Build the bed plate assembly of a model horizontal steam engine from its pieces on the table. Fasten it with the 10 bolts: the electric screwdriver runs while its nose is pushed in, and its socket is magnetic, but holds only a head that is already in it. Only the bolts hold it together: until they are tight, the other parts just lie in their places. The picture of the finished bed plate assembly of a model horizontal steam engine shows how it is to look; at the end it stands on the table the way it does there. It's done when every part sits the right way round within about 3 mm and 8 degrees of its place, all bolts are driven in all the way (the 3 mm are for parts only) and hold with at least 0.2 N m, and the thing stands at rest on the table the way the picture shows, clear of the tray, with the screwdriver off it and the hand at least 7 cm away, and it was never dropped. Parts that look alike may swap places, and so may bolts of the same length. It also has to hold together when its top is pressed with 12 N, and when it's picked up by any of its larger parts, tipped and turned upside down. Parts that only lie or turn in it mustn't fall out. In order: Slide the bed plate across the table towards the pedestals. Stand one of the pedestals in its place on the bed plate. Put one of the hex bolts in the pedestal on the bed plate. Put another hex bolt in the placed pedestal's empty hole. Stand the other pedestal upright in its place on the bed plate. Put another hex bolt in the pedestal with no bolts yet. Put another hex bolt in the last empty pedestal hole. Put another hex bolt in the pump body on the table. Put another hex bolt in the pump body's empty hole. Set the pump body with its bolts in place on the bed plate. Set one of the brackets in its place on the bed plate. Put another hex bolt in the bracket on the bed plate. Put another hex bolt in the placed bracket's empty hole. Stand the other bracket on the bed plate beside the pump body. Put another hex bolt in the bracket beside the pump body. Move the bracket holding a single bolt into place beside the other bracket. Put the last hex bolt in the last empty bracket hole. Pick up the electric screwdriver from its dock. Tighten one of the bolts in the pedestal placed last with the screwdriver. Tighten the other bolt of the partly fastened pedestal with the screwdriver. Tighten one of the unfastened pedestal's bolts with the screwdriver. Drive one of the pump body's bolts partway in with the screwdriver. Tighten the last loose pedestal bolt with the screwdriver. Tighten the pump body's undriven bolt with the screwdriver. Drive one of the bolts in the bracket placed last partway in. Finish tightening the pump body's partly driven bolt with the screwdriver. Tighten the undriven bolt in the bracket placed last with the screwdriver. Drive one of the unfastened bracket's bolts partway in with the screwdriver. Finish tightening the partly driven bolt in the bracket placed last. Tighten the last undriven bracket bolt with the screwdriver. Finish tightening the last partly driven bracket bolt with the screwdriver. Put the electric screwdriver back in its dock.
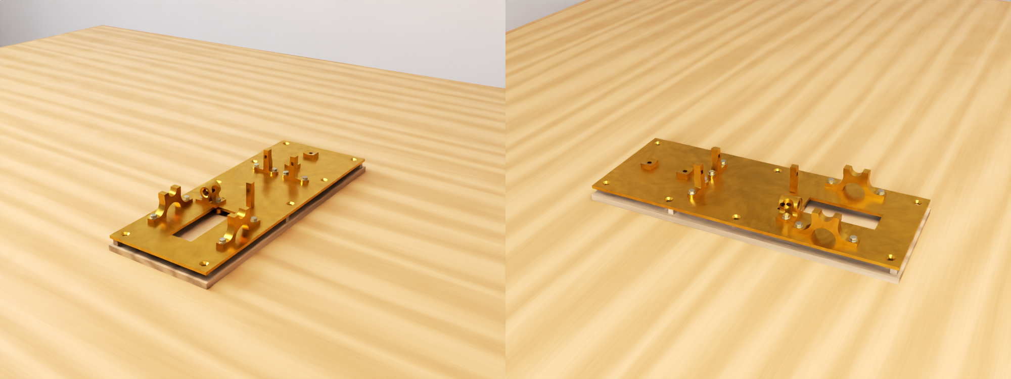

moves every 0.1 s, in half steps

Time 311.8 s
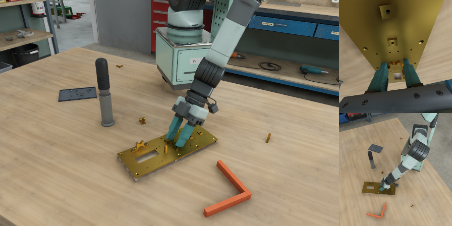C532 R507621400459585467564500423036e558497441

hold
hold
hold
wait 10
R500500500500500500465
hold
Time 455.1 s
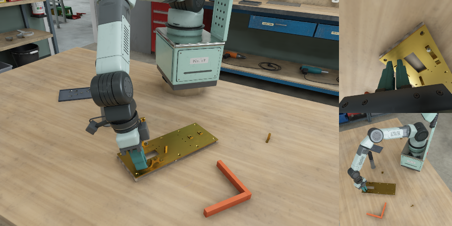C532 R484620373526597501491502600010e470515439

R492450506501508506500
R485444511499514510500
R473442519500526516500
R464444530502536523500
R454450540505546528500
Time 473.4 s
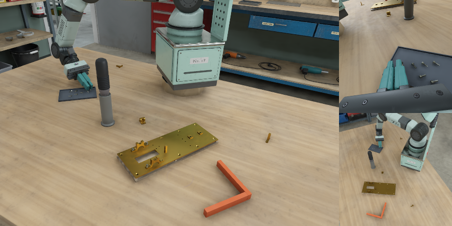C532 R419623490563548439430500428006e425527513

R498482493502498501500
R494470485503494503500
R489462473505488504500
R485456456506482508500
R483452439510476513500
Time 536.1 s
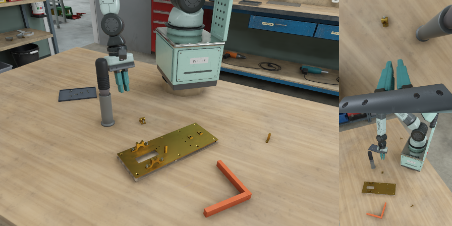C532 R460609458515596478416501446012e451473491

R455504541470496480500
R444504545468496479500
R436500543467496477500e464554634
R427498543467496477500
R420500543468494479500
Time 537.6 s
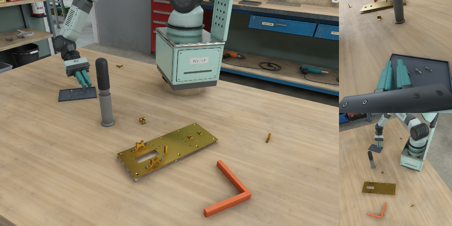C532 R418619485554551434423500437012e430523544

hold
hold
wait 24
R497506500
R497514500500502500500
R497516500
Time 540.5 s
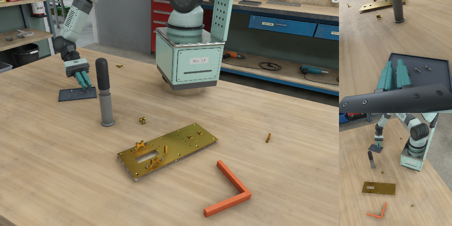C532 R418620485554552433422500437012e430524544

R500514500
R500510500
R500508500
hold
hold
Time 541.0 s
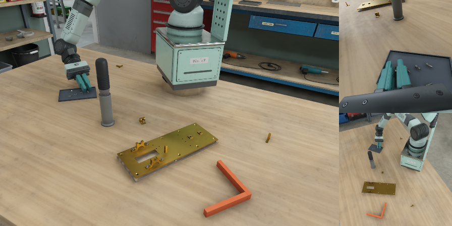C532 R418623485554552433422500438012e430526544

hold
hold
Re498496490
hold
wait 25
R500500500500500500488
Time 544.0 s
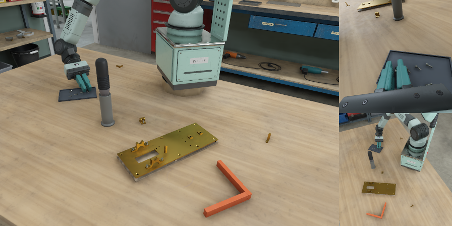C532 R418623485554552433422500438012e429526542

hold
hold
hold
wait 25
R500496500
R501488498
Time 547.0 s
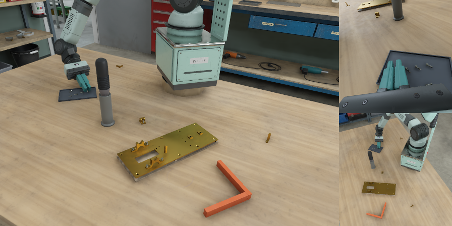C532 R418623485554552433422500437006e429526542

R504478495503496503500
R508468491506490505500
R513462485512480510500
R516458477517470517500
R523464472520462522500
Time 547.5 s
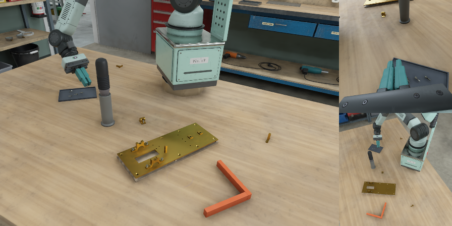C532 R420614482557561446431500427006e429512535

R527476471523454529500
R531486466521448534500
R531494463519446537500
R535498461515444538500
R537498465512444539500
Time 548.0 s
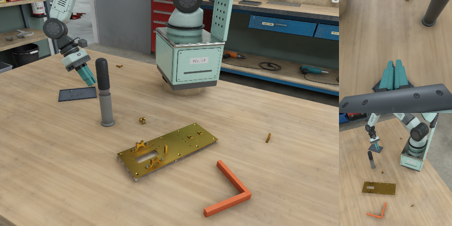C532 R428611472550585485472499404006e434493511

R538498470506444536500
R543498471502442535500
R542498472499444536500
R541498469496444533500
R540498468491444529500
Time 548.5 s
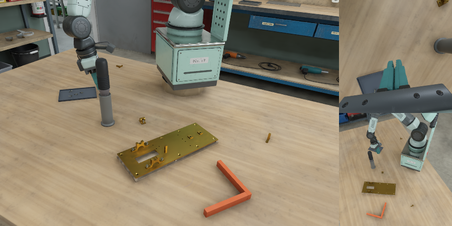C532 R439610464521598505524500403006e446479490

R540498468488444527500
R540500468487444525500
R539500465486444523500
R539500465485444518500
R540498468484444516500
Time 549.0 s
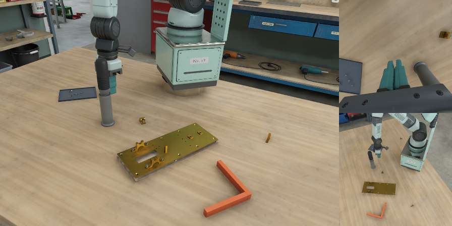C532 R449610456500600498566499425006e461472474

R540498471484444513500
R540498474484446510500
R540500474485446508500
R540502471485444506500e535504464
R539502472487444503500
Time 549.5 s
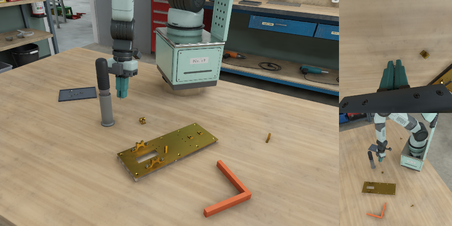C532 R461610448496598480596499473006e474472462

R542502475489442501500
R543502476489444501500
R543506476490446499500
R539514481494450498500
R535526483496454499500
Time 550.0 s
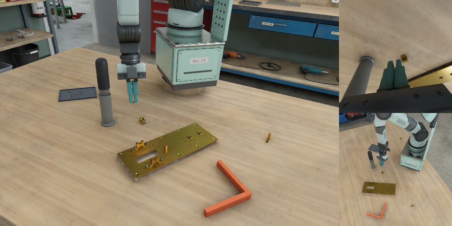C532 R471611442507596472598499519006e475474458

R526532485496462499500
R519538490498472499500
R511538493498484499500e500538469
R505534497500492500500
R503528500
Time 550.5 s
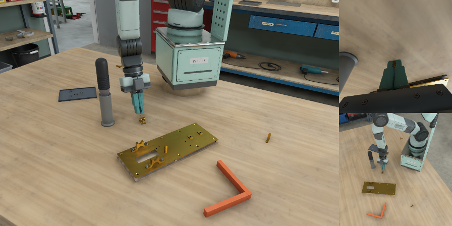C532 R477621439515595473589498546006e474484450

R500518500
R500512500
R498506499
R500504500
hold
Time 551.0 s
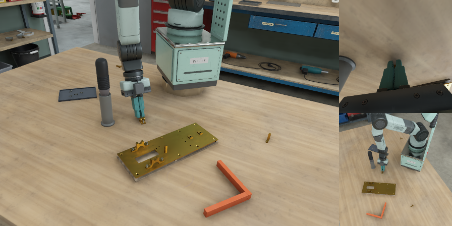C532 R477624439515595473589499545006e474487448

hold
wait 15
R501502498
hold
R500502500
R500502500
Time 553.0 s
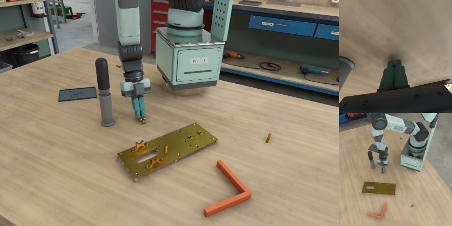C532 R477625439515595473589498545006e474488447

R500504500
R500506500
R498506499
R498504499
hold
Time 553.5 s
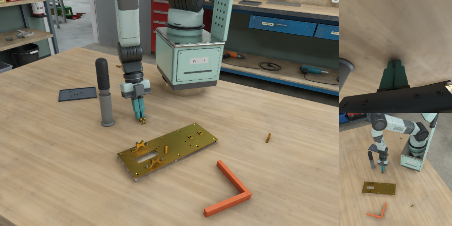C532 R477626439515595473589498546006e474489447

hold
R500502500500500500500
hold
R500502500500500500514e468498523
R500502500500500500504
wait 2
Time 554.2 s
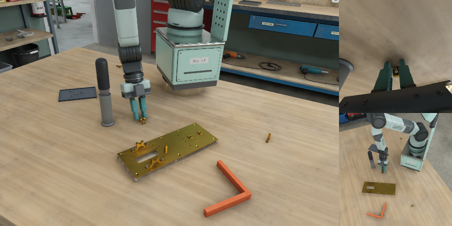C532 R477626439516595473589498546020e470489450

hold
hold
hold
hold
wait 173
R500500500
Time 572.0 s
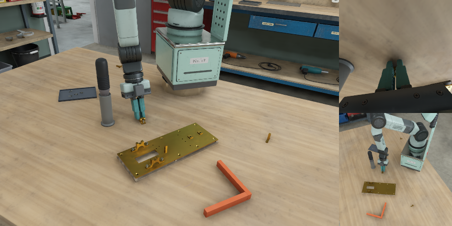C532 R477626439515595473589498546010e470489450

R500492503
R502482504502502501500
R509470502505506504500
R520462501509510505500
R527452499513516506500
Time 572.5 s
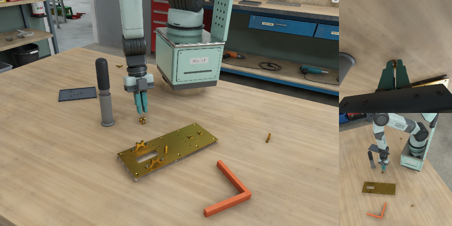C532 R479620439512596476591499542010e475482451

R531450500516520506500
R534450497518520507500
R537454497520522507500
R535466495519522505500
R529480496517520504500
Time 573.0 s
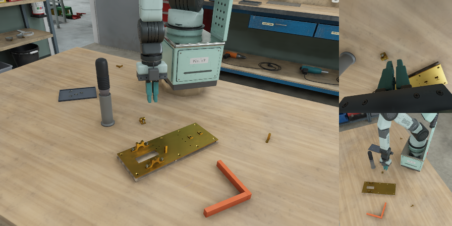C532 R489607439502600492598500521010e489469456

R525494498516516503500
R523504498513512503500
R516512500509508502500
R504516501
R502516501
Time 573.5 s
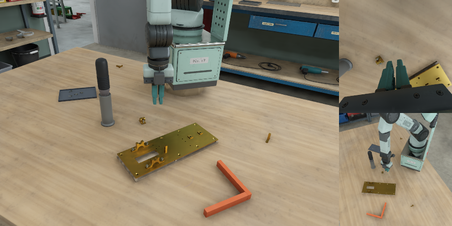C532 R492609439500600500599500513010e494470452

R500512500
R500510500
R500508500
hold
hold
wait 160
